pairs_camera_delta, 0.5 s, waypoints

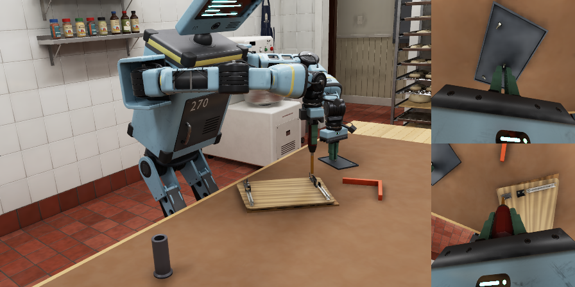R 345 -15 1455, 7 95 29, 5 29 -96, 30. L 491 55 1706, 6 96 29, -88 19 -44, 8. Base. Camera 1352, -6 -96 -29

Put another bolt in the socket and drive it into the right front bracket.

R: position x=-1 y=+9 z=+4 grip=-30 | L: position x=+1 y=+5 z=+2 grip=+1 | base forward=+0 left=+0 turn_left=+0.0
